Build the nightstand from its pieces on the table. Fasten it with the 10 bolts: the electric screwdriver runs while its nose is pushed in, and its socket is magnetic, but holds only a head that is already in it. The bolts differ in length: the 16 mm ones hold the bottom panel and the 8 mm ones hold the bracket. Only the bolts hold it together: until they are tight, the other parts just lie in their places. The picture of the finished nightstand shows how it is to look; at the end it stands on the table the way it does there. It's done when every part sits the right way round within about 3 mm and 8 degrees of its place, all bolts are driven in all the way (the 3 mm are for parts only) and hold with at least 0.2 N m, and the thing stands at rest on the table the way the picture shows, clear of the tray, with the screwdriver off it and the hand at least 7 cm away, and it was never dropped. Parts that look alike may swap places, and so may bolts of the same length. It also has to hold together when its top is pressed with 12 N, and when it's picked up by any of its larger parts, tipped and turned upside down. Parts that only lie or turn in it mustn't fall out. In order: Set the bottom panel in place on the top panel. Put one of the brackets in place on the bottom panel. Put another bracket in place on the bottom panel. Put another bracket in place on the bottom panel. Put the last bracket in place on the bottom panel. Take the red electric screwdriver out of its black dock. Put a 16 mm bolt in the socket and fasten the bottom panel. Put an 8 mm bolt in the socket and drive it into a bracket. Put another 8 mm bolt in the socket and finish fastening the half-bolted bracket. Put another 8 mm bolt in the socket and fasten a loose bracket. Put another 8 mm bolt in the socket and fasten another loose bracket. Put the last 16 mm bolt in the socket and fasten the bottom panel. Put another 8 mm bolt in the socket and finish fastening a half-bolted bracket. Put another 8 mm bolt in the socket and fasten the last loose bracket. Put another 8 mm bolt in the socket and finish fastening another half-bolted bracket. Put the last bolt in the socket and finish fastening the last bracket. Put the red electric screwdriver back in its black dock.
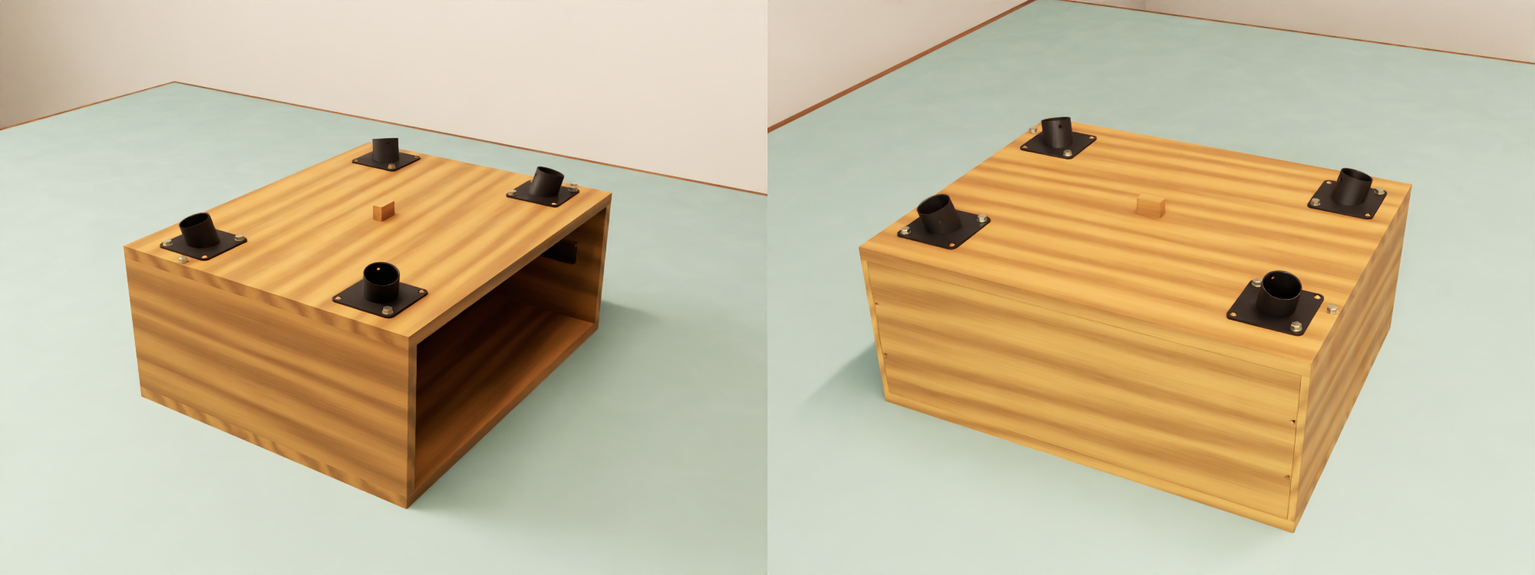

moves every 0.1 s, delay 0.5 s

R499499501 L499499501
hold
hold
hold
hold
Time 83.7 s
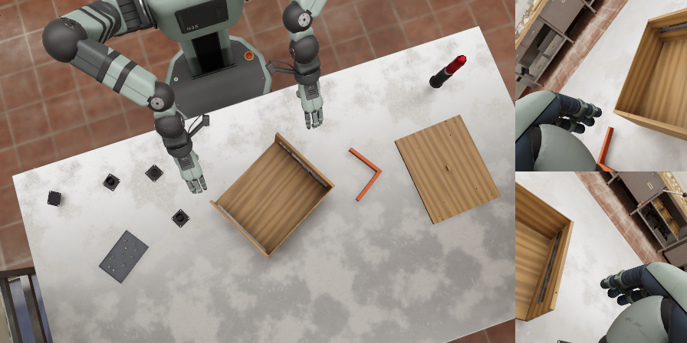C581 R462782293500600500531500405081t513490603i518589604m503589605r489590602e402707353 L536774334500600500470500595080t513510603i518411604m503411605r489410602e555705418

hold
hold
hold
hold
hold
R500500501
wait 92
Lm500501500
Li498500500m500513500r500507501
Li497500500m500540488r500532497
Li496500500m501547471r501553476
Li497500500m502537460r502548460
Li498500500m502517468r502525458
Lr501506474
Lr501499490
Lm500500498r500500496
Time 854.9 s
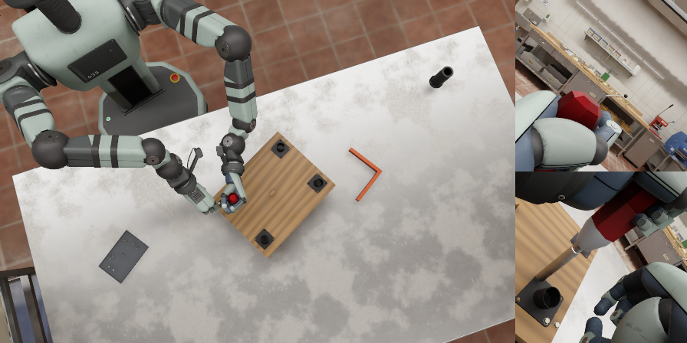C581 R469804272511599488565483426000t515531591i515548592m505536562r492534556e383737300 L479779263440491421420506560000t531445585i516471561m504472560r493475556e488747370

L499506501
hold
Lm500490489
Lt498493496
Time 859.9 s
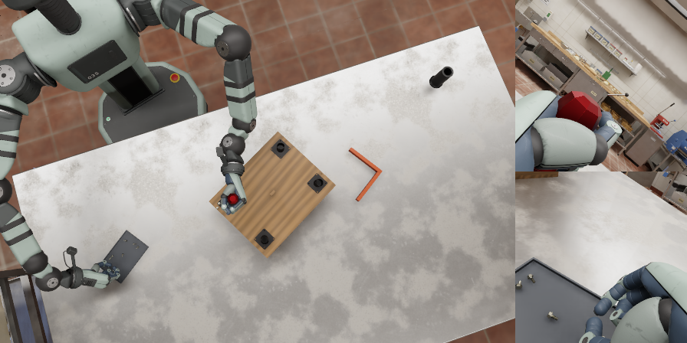C581 R386843225526587541582502443000t515531591i515548592m505536562r492534556e328770281 L479776262440491421420506560000t531445586i516471561m505472560r492475556e488746370

hold
Lm499490489
hold
hold
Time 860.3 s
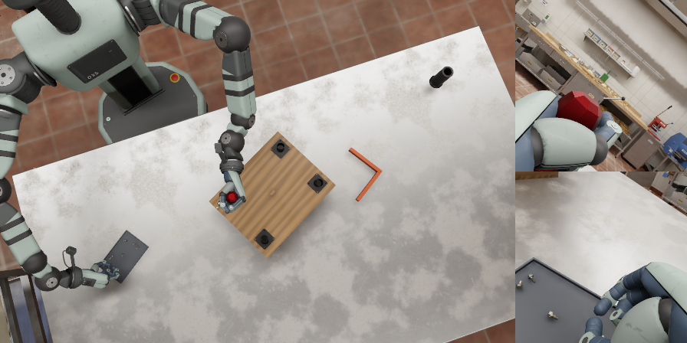C581 R385843225526587541582502443000t515531591i515548592m505536562r492534556e328770281 L479769263440490421420506560000t531445586i516471561m505472560r493475556e488741373

R500499502 Lm500490489
Lt497492495
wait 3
Lt498492495i501492484
hold
hold
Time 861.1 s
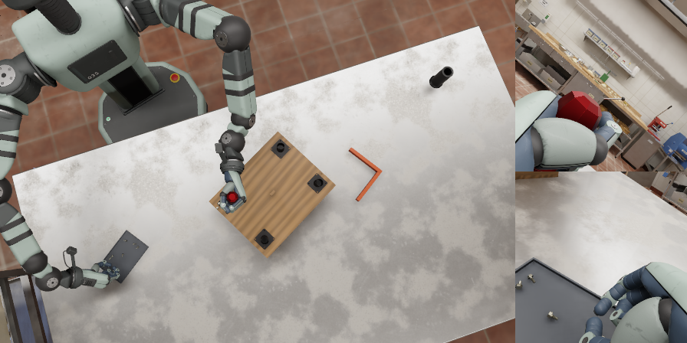C581 R385843225526587541582502443000t515531591i515548592m505536562r492534556e328770281 L479769263440490421420506560000t530445586i516471561m505472560r493475556e488741373

hold
hold
Lr499490487
hold
hold
Li502492484
Lm501490490
hold
hold
hold
hold
Lm500490489
hold
hold
hold
Lm499490489
hold
hold
hold
hold
hold
hold
hold
hold
Lm500490489
hold
hold
hold
hold
hold
hold
hold
hold
hold
Lt498493495m501490489
hold
hold
hold
Lm500490489
hold
hold
hold
hold
Lm499490489
hold
hold
hold
hold
hold
hold
hold
Lm500490489
hold
hold
hold
Li501492483
Lt498493496
hold
hold
hold
hold
hold
Lm501490489
hold
hold
hold
Li502492484
hold
Lm500490489
hold
hold
Lm499490489
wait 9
R500499503
R503501505501499501500 Lm500490490
R505505509501499502500
R509509515501498502500
R510511517501498502500
R508512514501498502500 L499498502
R505511509 Li501492484
R502508505
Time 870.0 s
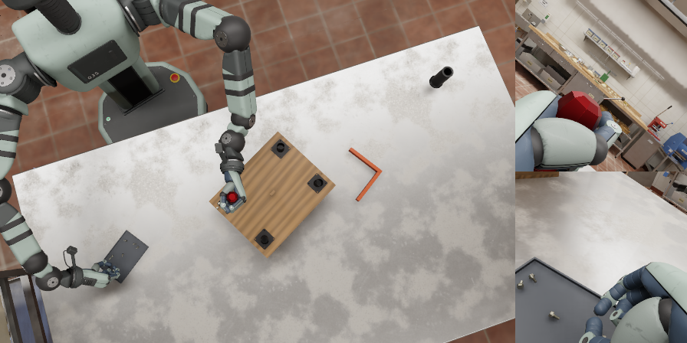C581 R386844226526587542582503443000t515531591i515548592m505536562r492534556e328770280 L479769263440490421420506560000t531445586i516471561m504472560r493475556e488741373

R501504502
R500502502 Lm501490489
R500501502
hold
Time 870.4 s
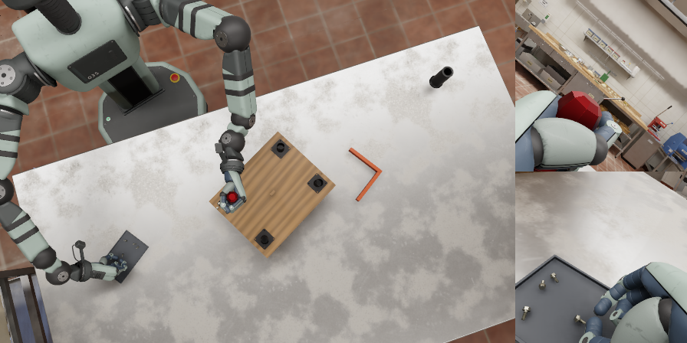C581 R389848231522587544584506446000t515531591i515548592m505536562r492534556e329771280 L479769263440490421420506560000t531445586i516471561m504472560r493475556e488741373

L500499501
Lm500490489
hold
hold
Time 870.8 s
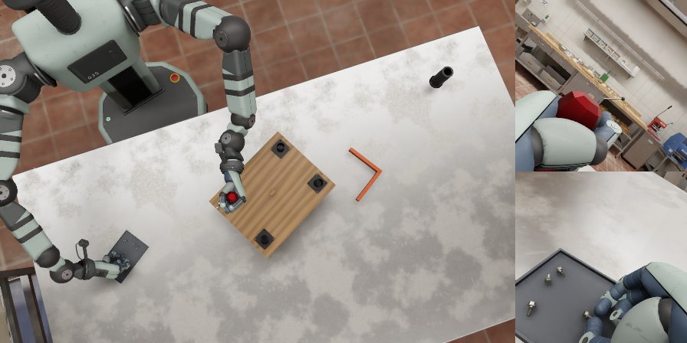C581 R390851232522587544584506446000t515531591i515548592m505536562r492534556e330773280 L479768263440490421420506560000t531445586i516471561m505472560r493475556e488740373

Li502492484
hold
hold
Ri500501501 Lm499490489
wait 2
Rt500499499
R500500503
R499499504i499501502
hold
Rt500500501
hold
Ri500501500 Lm500490489
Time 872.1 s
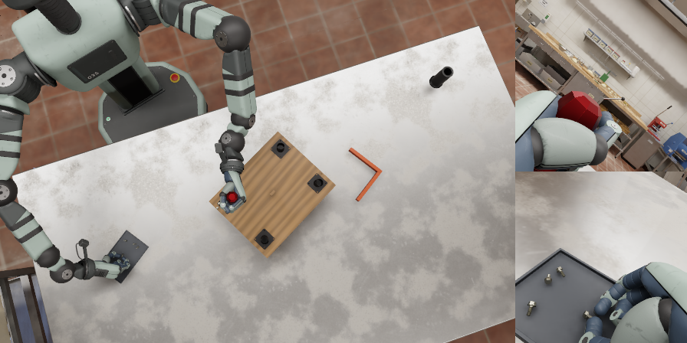C581 R390851232522587544584506446000t515531590i516548591m505536562r492534556e330773280 L479769263440490421420506560000t531445586i516471561m504472560r493475556e488741373

hold
hold
R500500502
hold
Ri499500500
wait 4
Lm501490489
hold
hold
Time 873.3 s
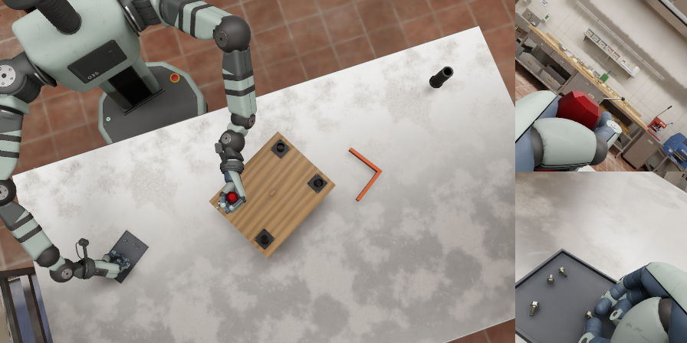C581 R390851233522587544584506446000t515530591i515548592m505536562r492534556e330772280 L479769263440490421420506560000t531445586i516471561m505472560r493475556e488741373

Ri500499501
hold
Ri500499500
Lm500490489
hold
Ri500501500
Lt497493496m499490489
R500499502
Ri499501501
hold
Rt500503500i500498501
Rt500505500i501495500
hold
Rt500505500i501496500 Li501492484
Rt500502499i500498499
Rt500503498i500497498m500500498r500500498 Lt498493495
Ri500497497m500500497
Rr500500497
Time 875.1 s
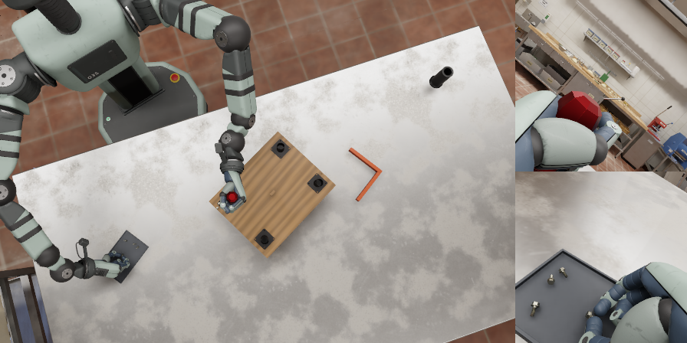C581 R390851233522587544584506446000t515532591i516546592m505536562r492534556e330772280 L479769263440490421420506560000t530445586i516471561m504472560r493475556e488741373

Rm500500497 Lm500490490
Rm500500497r500500498
Rr500500498
Rm500500498
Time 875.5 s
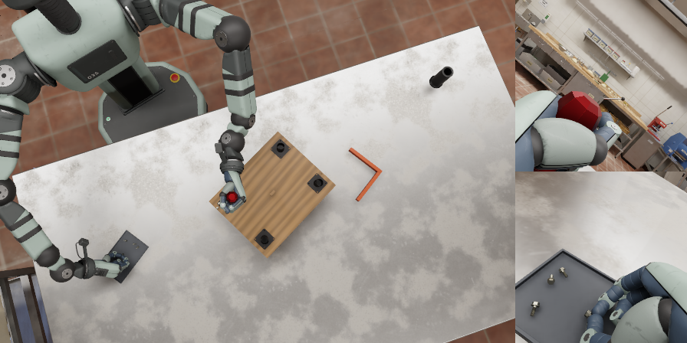C581 R390851233522587544584507446000t515534591i516545592m505536562r492534555e330772280 L479768263440490421420506560000t530445586i516471561m504472560r493475556e488741373

Rr500501498
Rm500501499 Lm501490489
hold
Li502492484
hold
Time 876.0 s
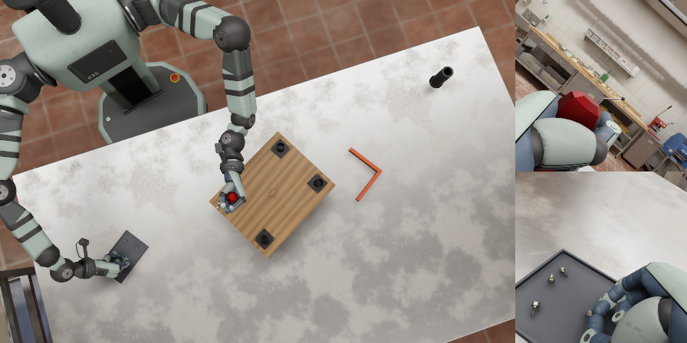C581 R390851233522587544584507446000t515534591i516545592m505536557r492534551e330772280 L479769263440490421420506560000t530445585i516471561m504472560r493475556e488741373

hold
Lm500490489
hold
hold
hold
hold
Lm499490489
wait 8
Lm500490489
hold
hold
Lt499493496
hold
hold
hold
hold
L498496501500500501500
L495493500499500502500m501490489
R500497502 L489489497499499505500
R500496502 L483487494499498509500
R499492502 L473487490498498515500
R499488502 L464488487496497521500
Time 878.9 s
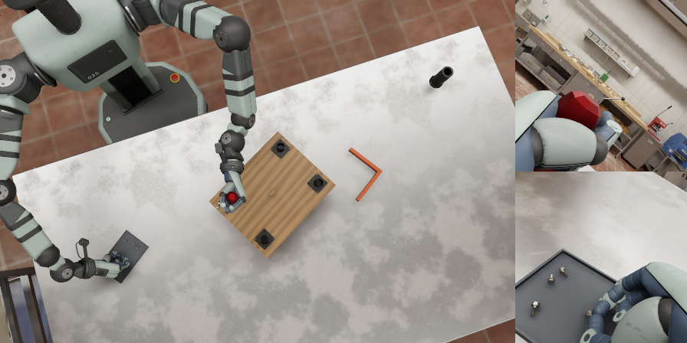C581 R390851233522587544584507446000t515534591i516545592m505537556r492535550e330772280 L479769263440490421420506560000t531445586i516471561m504472560r493475556e488741373

R500482503 L456492484496496525500t497493495
R500476504 L453497481496496527500m499490489
R500470506 L452502481495496528500
R500466508 L454505482495495528500
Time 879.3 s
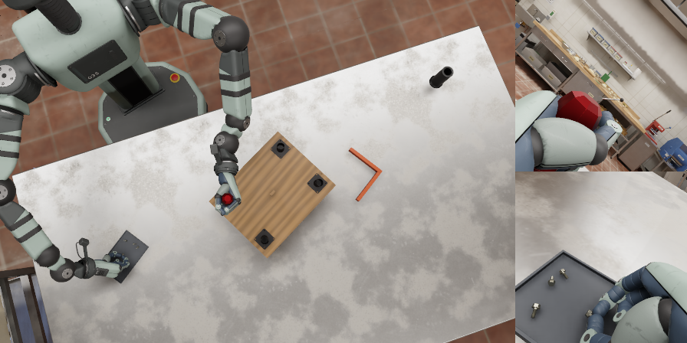C581 R390851233522587544584507446000t515534591i516545592m505537556r492535550e330772280 L475765261442484420419500559000t531445586i516471560m505472560r493475556e487739372

R501463509e490481503 L459511484496495527500
R501461509 L463518486496496525500e472538471
R501465509 L470526489496497521500t498493496
R501471509 L477535492497497518500
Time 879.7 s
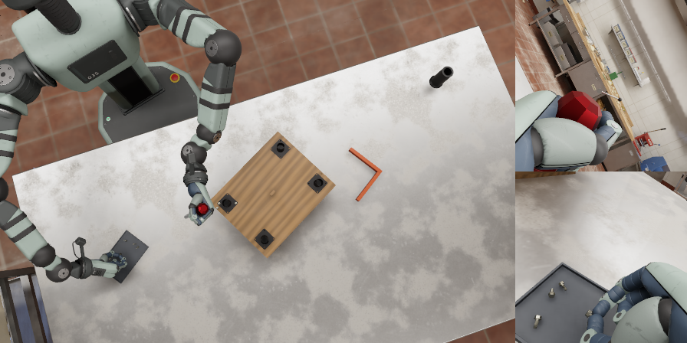C581 R390845234522587544584507446000t515534591i516545592m505537556r492535550e327766281 L460761255453464419420479556000t531445585i516471560m505472560r493475556e481743363

R502476506 L483533495498498514500
R501484505 L485533497499499510500
R500491504 L487524498499499506500
R500496503 L487517498499499504500
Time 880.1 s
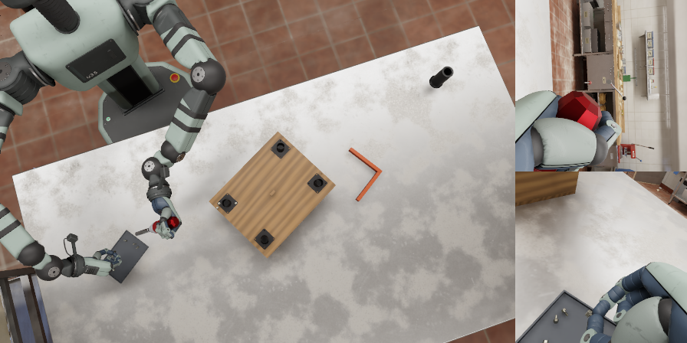C581 R390829236522587544584506446000t515534591i516545592m505537556r492535550e321757282 L440765246480442421433449554000t531445585i516471560m504472560r493475556e470756350

L490509499
L493504500
L497500501501500501500
hold
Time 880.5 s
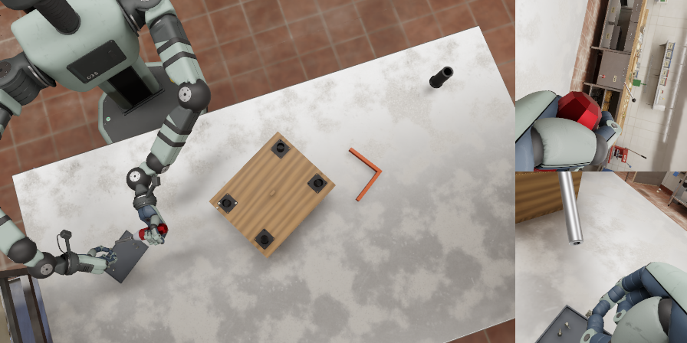C581 R391819239522587544584507446000t515534591i516545592m505537556r492535550e318752284 L432780243496437422444437554000t531445585i516471560m504472560r493475556e459769343

L500498502i501491485
hold
Lm500490490
hold
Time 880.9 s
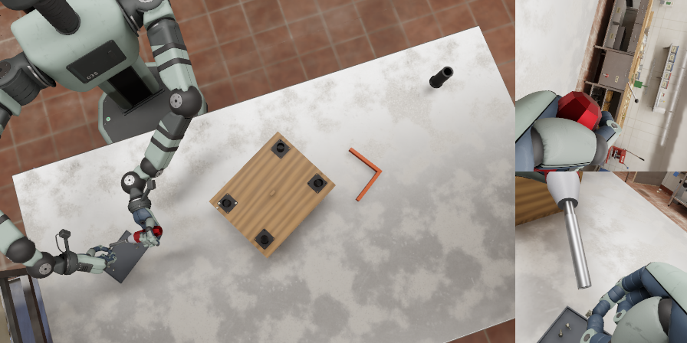C581 R390819239522587544584507446000t515534591i516545592m505537556r492535550e317752284 L428785241499436423445436554000t531445585i516471560m504472560r493475556e454774341

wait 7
Lm501490489
hold
hold
Lt497493496
hold
hold
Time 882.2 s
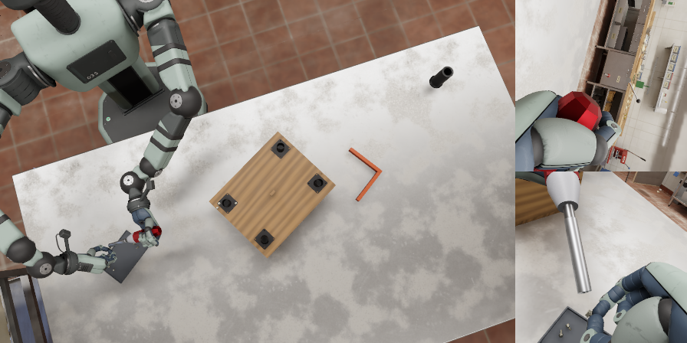C581 R391819239522587544584507446000t515534591i516545592m505537556r492535550e318752284 L428786241499437423446435553000t531445586i516471561m505472560r493475556e454774341

Lm500490489
Li502492484
hold
Lm499490489
hold
hold
hold
Lt498493495
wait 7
Lm500490490
hold
hold
Lt499493496
hold
hold
hold
hold
hold
Lm501490489
hold
hold
hold
hold
R500499502501500500500 Lm500490489
R500498502501501499500
R499498501503502497500 Lt497493496m499490489
R499499501504503495500
R498499502506504494500
R498498502507505492500
R498498502508506491500
R498498503508506491500
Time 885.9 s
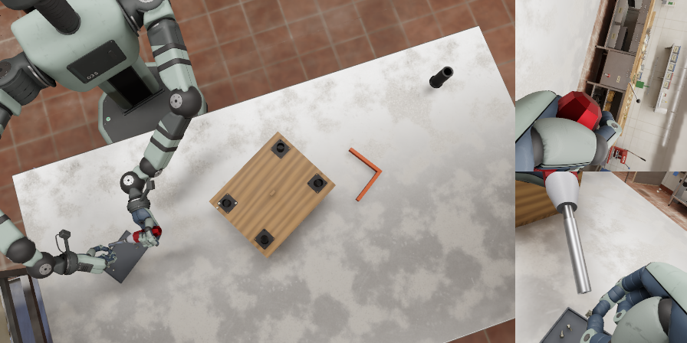C581 R391818239523586545583506445000t515534591i516545592m505537556r492535550e317752284 L428786241499437423446435553000t531445586i516471561m505472560r493475556e454774341

R498498503509506490500
R498499503509506490500
R498499502509506490500
R499498503508506491500
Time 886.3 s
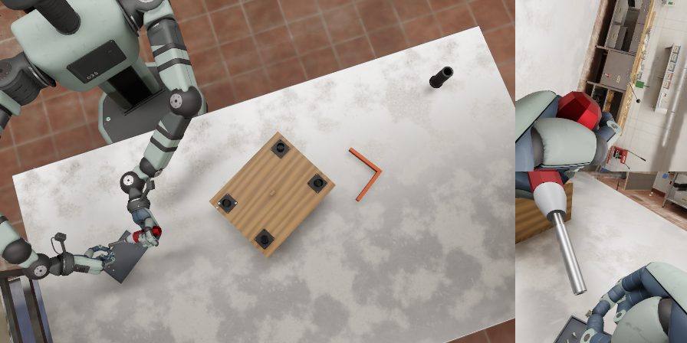C581 R390818239535579551580503440000t515534591i516545592m505537556r492535550e315756285 L428786241499437423446435553000t531445586i516471561m504472560r493475556e454774341

R499498503508506491500t499502498
R499498503509506490500 Lt498493495
R498499503509506490500
R498499503508506491500
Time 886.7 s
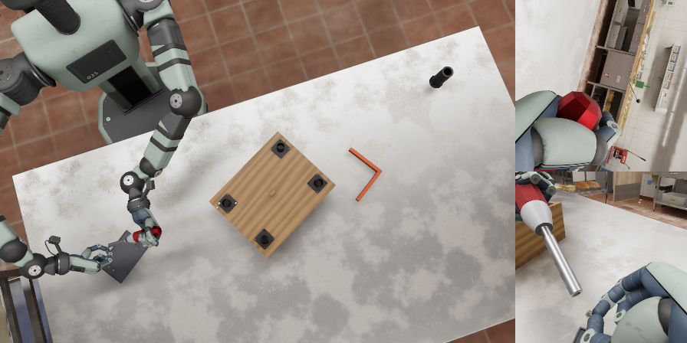C581 R390817240550565557575501434000t515534591i516545592m505537556r492535550e310762286 L428786241499437423446435553000t531445586i516471561m504472560r493475556e454774341

R499498503508506491500
R499498503508506491500
R499498503508505492500
R500499503507504493500t501503499
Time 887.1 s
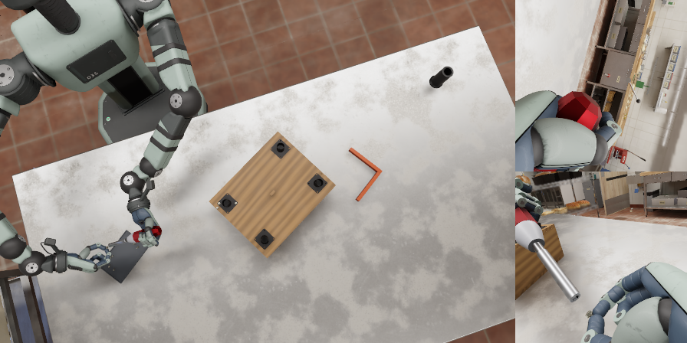C581 R390817240563550560569500427000t514534590i516545591m505537556r492535550e306768288 L428786241499437423446435553000t531445586i516471561m504472560r493475556e454774341

R500499503504503495500
R500499502502503496500 Lm500490490
hold
hold
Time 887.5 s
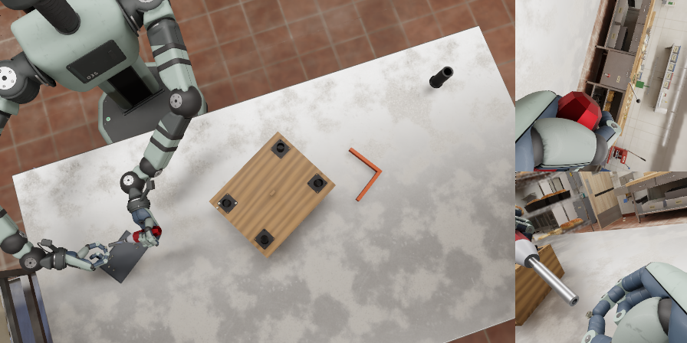C581 R389816241574534559562500422000t514534590i516545591m505537556r492535550e303773290 L428786241499437423446435553000t531445585i516471561m504472560r493475556e454774341

hold
hold
hold
hold
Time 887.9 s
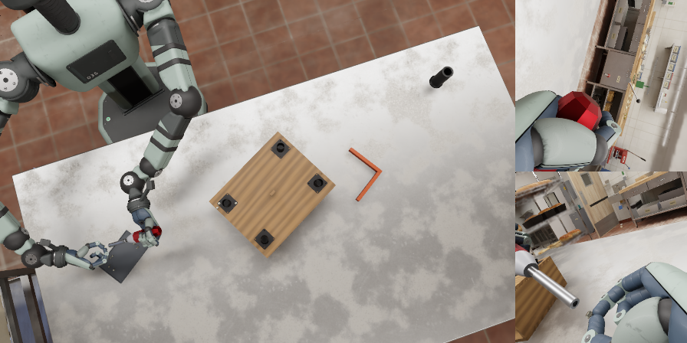C581 R389816241578525557559501419000t514534590i516545591m505537556r492535550e302776291 L428786241499437423446435553000t531445585i516471561m504472560r493475556e454774341

hold
R500498502
hold
hold
hold
hold
Lr500490488
Lm501490489
hold
Li501491485
hold
Lm500490489
Rt501502499
hold
Lm499490489r499490487
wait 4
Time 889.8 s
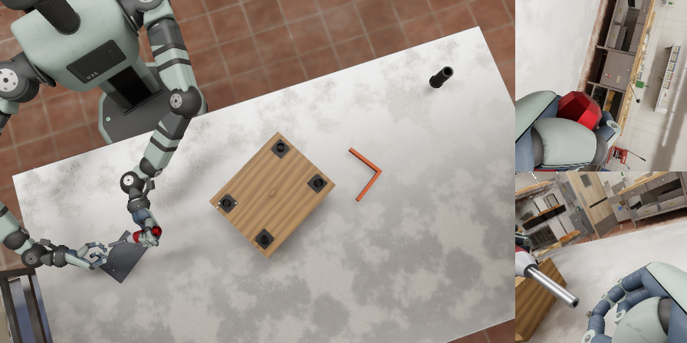C581 R389815241578525557559501419000t514534590i516545591m505537556r492535550e301776291 L428786241499437423446435553000t531445585i516471561m505472560r493475556e454774341

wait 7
Lm500490489r499490488
Lt497493496
Li502492484
hold
hold
hold
hold
hold
Lr499490487
Lt498493496
R500499502498501500500
R500498502496503499500
R500498502494504498500
R500498502492504497500
R500498502491505497500 Lm501490489
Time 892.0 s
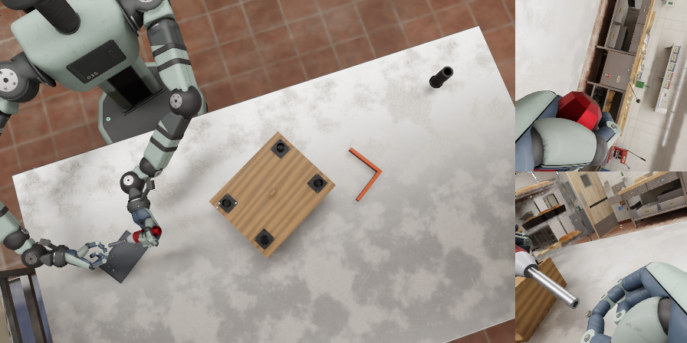C581 R389815241578525557559501419000t514534590i516545591m505537556r492535550e301776291 L428786241499437423446435553000t530445586i516471561m504472560r492475556e454774341

R500497502490506497500
R500497502490506496500
R500497502490506496500 Lt498493495
R500498502491506497500
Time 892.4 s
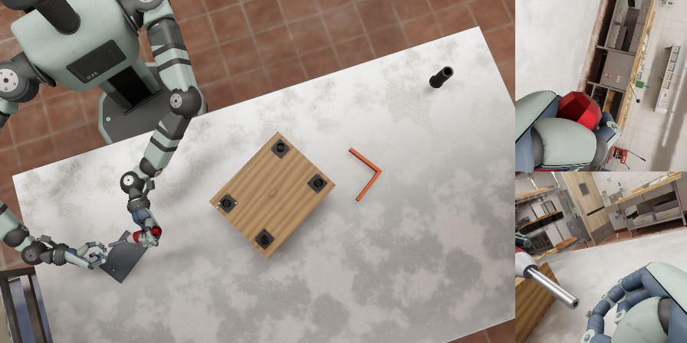C581 R389815241581527552555494417000t514534590i516545591m505537556r492535550e300776292 L428786241499437423446435553000t530445586i516471561m504472560r492475556e454774341

R500498503493505498500 Lm500490489
R500499502494504498500
R500498502496502498500
R500498502498501499500 Lm499490489
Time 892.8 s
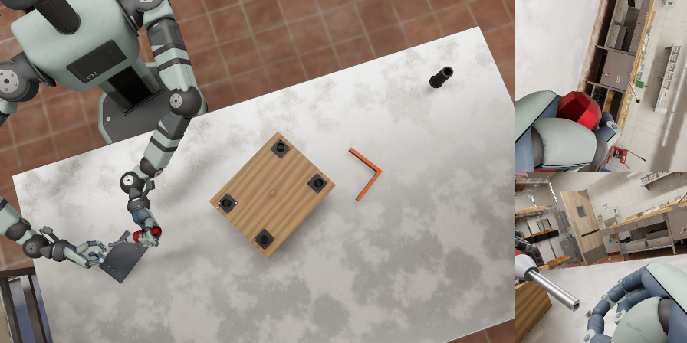C581 R390815241587529541547479414000t514534590i516545591m505537556r492535550e298777294 L428786241499437423446435553000t530445586i516471561m505472560r492475556e454774341

R500499501499501500500
hold
R501499502
Lt499493496
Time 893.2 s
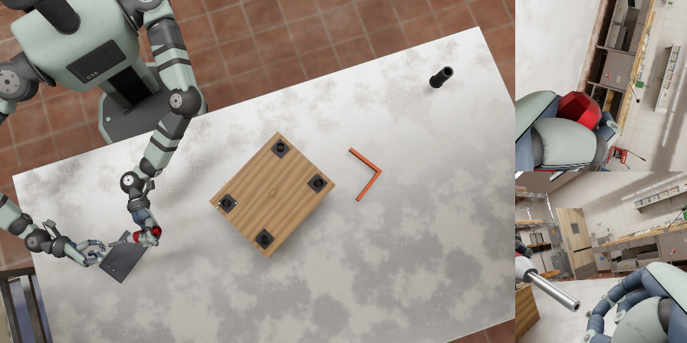C581 R390815241590530532540469414000t514534590i516545591m505537556r492535550e296778295 L428786241499437423446435553000t530445585i516471561m505472560r492475556e454774341

hold
hold
hold
hold
hold
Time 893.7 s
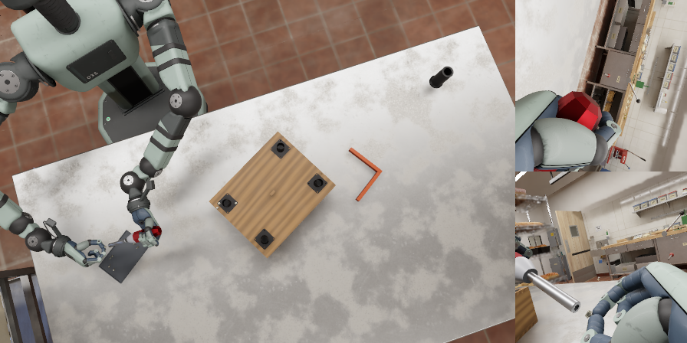C581 R390815241590530530540468414000t514534590i516545591m505537556r492535550e296778295 L428786241499437423446435553000t530445585i516471561m504472560r492475556e454774341

hold
hold
hold
Lm500490490
Lt497493495
hold
hold
hold
Lt498493496
hold
hold
hold
Lm501490489
hold
hold
hold
Lm500490489
hold
hold
hold
Lm499490489
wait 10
R501498502498500500500 Li501491484
R502497503496501499500
R503497504495502499500
R504497504494503499500 Lm500490489
R505496504494503499500
R505497503
R504498502 Lr500490487
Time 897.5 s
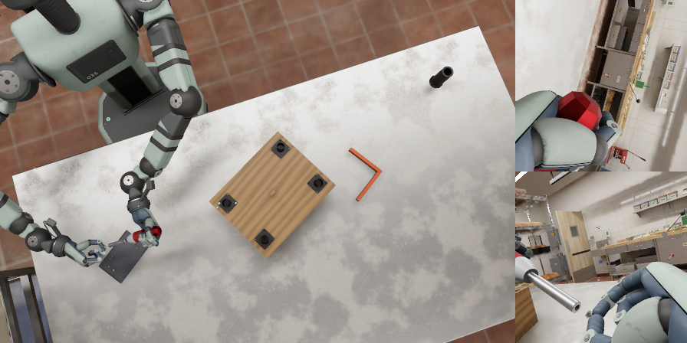C581 R390814241590530530540467414000t514534590i516545591m505537556r492535550e296778295 L428786241499437423446435553000t531445585i516471561m504472560r492475556e454774341

R503499500499500500500
R502498500
R502498500
R502499501500502502500
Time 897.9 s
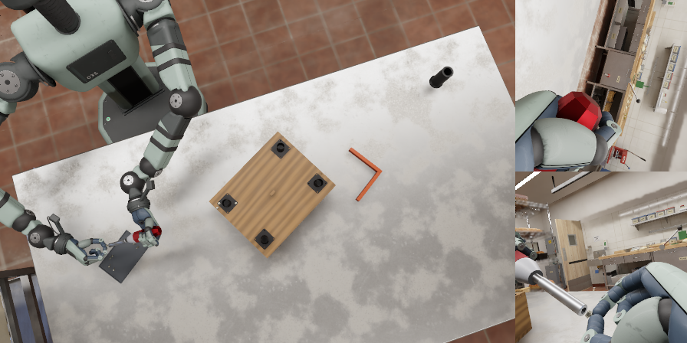C581 R391814242592531524536460416000t514534590i516545591m505537556r492535550e296778295 L428786241499437423446435553000t531445585i516471561m504472560r492475556e454774341

R501499502501504505500
R500498503501506507500 Lm501490490
R500498503502508508500
R500498503502509510500 Lt497493496r499490487
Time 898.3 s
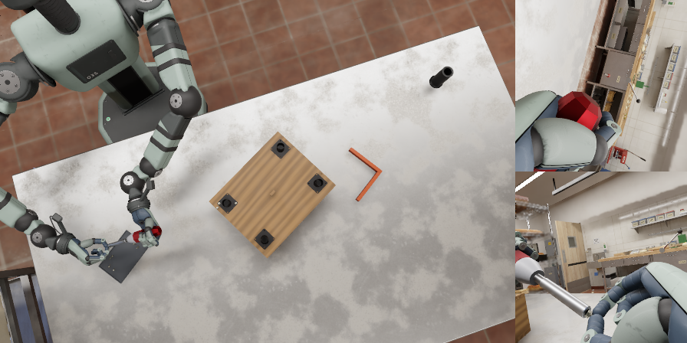C581 R393813241592531524536459416000t514534590i516545591m505537556r492535550e297779295 L428786241499437423446435553000t531445585i516471561m504472560r493475556e454774341

R500498503502510511500
R500497503502510511500
R501497503502510510500 Lm500490489
R501497503502509511500 Li502492484
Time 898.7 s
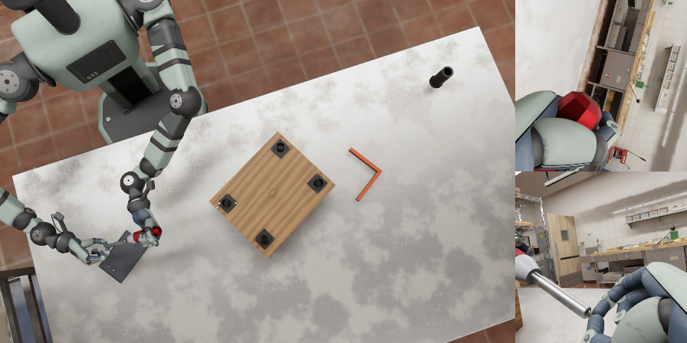C581 R393813241591536519533462414000t514534590i516544591m505537556r492535550e295777296 L428786241499437423446435553000t531445585i516471561m505472560r493475556e454774341

R500497503503508511500
R500497502506506511500 Lm499490489
R501498502510502510500
R501497501511500509500
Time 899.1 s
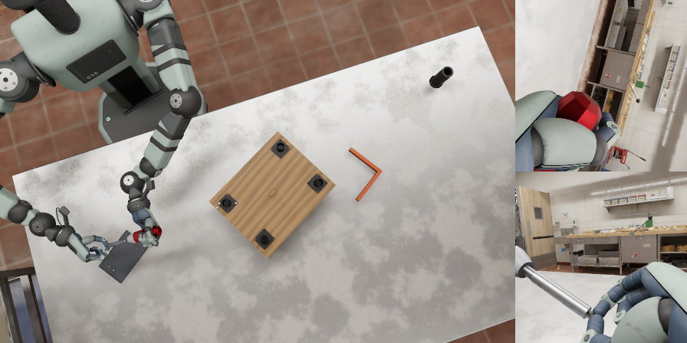C581 R393813241587549508526469408000t514534590i516544591m505537556r492535550e291773298 L428786241499437423446435553000t530445586i516471561m505472560r493475556e454774341

R500498501510499508500 Lt498493496
R500498502503502505500
R500498502494506501500
R500498503487508499500 Lt498493495
